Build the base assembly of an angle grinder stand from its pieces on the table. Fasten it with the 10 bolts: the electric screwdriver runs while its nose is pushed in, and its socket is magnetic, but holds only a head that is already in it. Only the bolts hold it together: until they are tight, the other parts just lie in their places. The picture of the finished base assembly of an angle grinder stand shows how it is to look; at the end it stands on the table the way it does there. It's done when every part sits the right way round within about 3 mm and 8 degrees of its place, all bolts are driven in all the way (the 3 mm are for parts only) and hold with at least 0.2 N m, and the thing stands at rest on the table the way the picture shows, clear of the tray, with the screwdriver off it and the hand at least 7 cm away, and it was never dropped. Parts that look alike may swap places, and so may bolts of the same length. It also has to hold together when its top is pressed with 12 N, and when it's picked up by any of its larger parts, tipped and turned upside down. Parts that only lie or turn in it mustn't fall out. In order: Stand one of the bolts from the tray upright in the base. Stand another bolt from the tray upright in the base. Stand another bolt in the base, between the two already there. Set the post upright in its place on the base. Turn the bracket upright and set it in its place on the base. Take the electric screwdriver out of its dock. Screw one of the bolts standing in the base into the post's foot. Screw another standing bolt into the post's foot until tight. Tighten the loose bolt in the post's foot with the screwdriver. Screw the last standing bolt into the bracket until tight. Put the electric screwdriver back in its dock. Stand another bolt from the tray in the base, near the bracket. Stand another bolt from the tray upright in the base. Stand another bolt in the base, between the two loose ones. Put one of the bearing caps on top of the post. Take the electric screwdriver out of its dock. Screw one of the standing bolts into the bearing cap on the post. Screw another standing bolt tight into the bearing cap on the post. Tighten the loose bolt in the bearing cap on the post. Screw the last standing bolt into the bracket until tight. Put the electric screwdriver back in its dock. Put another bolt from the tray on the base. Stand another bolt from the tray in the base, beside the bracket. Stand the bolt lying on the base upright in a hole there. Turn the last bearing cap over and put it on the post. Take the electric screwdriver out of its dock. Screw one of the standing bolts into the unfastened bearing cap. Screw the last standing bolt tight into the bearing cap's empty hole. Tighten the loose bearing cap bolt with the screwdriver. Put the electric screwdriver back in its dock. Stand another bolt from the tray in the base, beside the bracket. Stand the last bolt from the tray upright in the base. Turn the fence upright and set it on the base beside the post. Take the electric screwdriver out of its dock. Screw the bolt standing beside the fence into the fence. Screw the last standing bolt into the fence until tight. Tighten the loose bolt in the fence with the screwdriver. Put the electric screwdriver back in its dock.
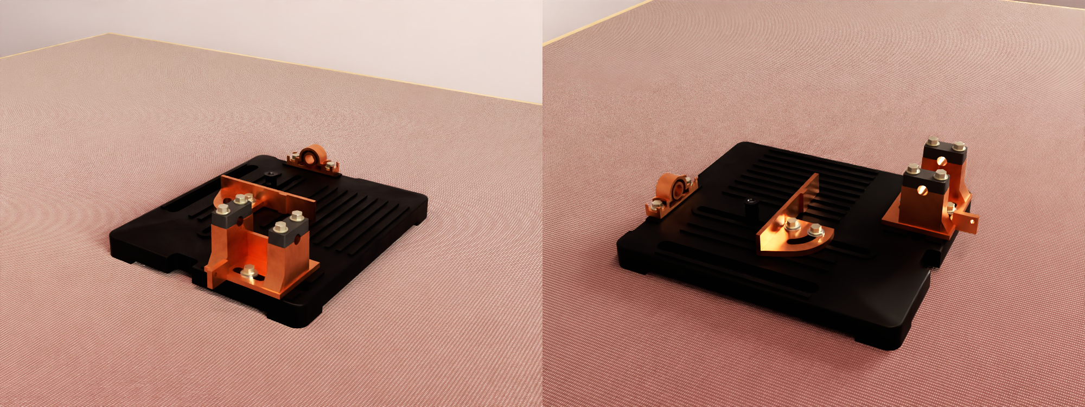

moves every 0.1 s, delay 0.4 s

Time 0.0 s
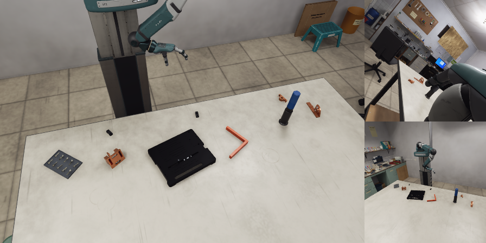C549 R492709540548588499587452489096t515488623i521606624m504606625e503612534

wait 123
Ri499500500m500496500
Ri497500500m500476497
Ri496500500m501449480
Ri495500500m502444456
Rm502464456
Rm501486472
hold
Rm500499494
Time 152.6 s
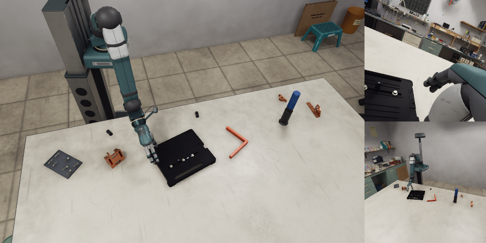C549 R466742416542587473500471404096t515492624i524603625m506603625e428624488

R469497509500512487500t500514501i500494501m500493500
R470497510500512487500t500502499i500499500m500499500
R471497511500512486500t500481496i501507498m500507499
R471497511499511486500t500481497i500507498m500507500
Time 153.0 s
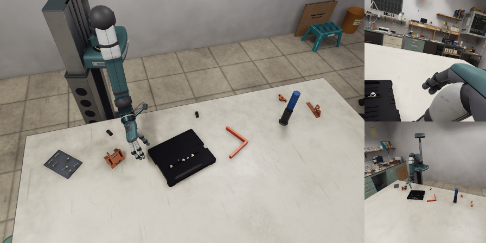C549 R454740419552578466478474406071t515508628i523594627m506595626e423623487

R472498512499511487500
R472498512499511486500i500501499m501500500
R473498512499511486500m500499500
R474497513498511486500t500502500i500499500
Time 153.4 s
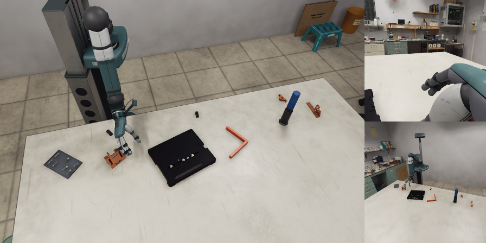C549 R441738424561565455456481412085t515498625i524598626m506598625e418623485

R475497513498510486500t500501500m500499500
R476498514498510487500t500502501i500498501
R478498513498509488500t499500500i500499500m500499500
R483498512498507489500m500499500
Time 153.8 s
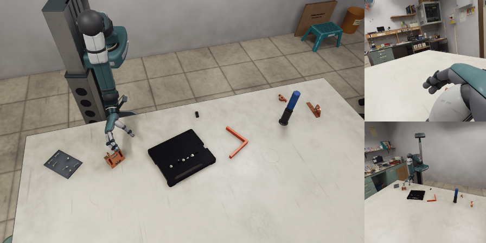C549 R432736428565554446442489420087t516496624i524598625m506598625e413626482

R488499508499505492500
R492499504499503496500
R496499502
R499500501
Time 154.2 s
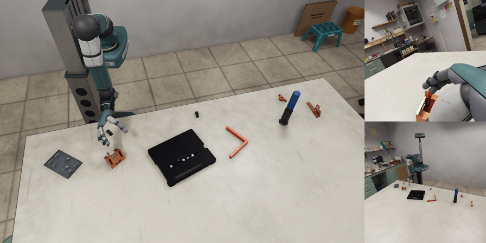C549 R423735434566540436431498427084t515497625i524596625m506597625e408629480

hold
hold
hold
hold
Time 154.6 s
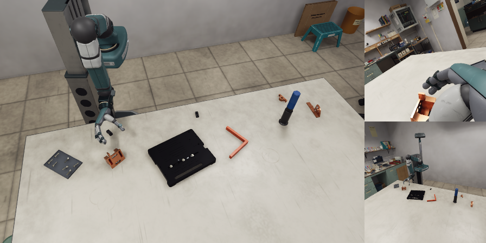C549 R421734435565538434429500429085t515497625i524597625m506597625e407630479

hold
B493500500
B482500500
B475500500
R498499500500500499500 B481500500
R501500500
hold
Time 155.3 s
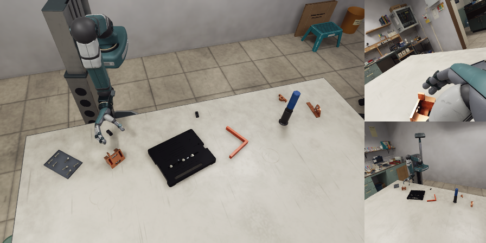C549 R418735435565538434429499429085t515497625i524597625m506597625e404630479

hold
hold
hold
hold
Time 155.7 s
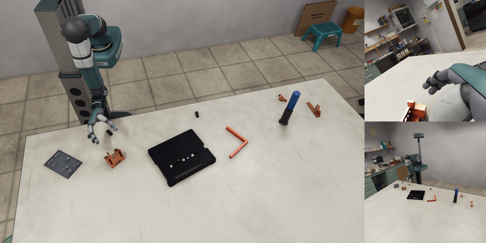C549 R414735435566537434429500429085t515497625i524597625m506597625e400630479

hold
hold
hold
hold
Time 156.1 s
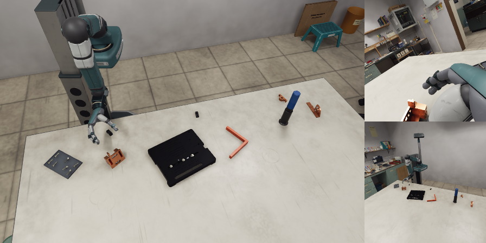C549 R413734435566537434429500429085t515497625i524597625m506597625e400630479

hold
hold
hold
hold
hold
hold
R499500500
hold
R499500500500500500500
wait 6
